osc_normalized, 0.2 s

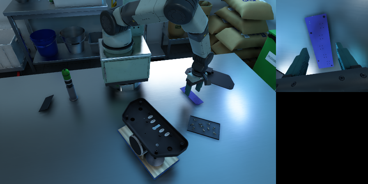R 209 345 805, 0 0 -100, 28 -96 0, 65. Camera 883 -114 1517, -70 16 -69, 20 98 2

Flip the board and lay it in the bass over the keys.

[0.000, 0.000, -0.031, 0.000, 0.000, 0.000, -0.37]
